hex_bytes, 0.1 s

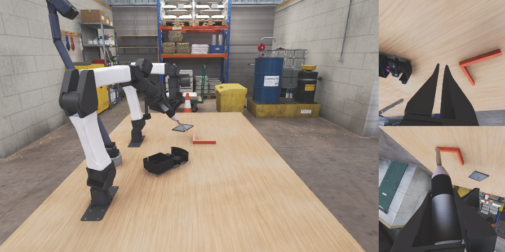R -104 242 1024, 54 60 60, -83 49 26, 36. L -109 328 1293, 7 97 -24, 70 12 70, 10. Camera 498, 0 30 96, 100 1 0

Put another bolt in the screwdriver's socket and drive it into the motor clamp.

80A8237F582F7BD79BA708A68AB7F07C98398AEDDD
